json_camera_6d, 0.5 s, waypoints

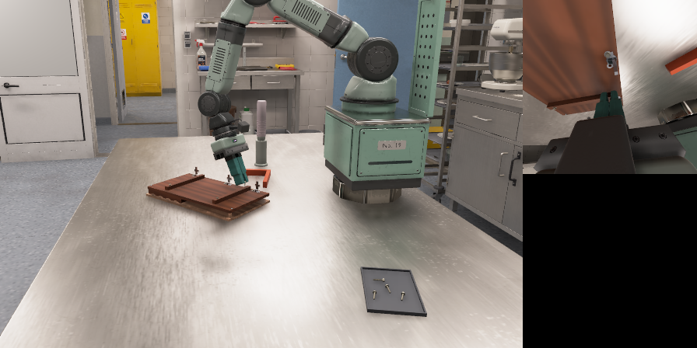R -56 16 1282, 33 94 2, 61 -23 76, 6. Camera 443, 0 -96 -29
{"arm": {"position": [-0.056, 0.016, 1.282], "rotation": [-0.726, 0.236, 0.646, 0.605, -0.228, 0.763], "gripper": 0.006}}

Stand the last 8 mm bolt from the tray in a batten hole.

{"arm": {"position": [-0.053, 0.019, 1.280], "rotation": [-0.726, 0.236, 0.646, 0.605, -0.227, 0.763], "gripper": 0.004}}
